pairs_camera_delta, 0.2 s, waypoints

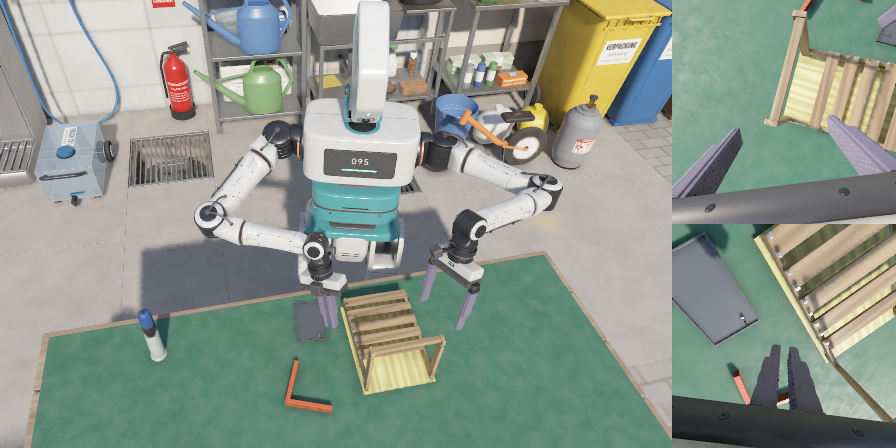R -14 286 1520, 16 88 45, 85 11 -51, 11. L 277 226 1366, -17 87 47, -59 -47 66, 116. Base. Camera 1395, 4 -70 -71

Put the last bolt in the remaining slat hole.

R: position x=-16 y=+3 z=+23 rotation rx=-5.3 ry=-15.1 rz=-0.9 | L: position x=+0 y=+0 z=+0 | base forward=+0 left=+0 turn_left=+0.0
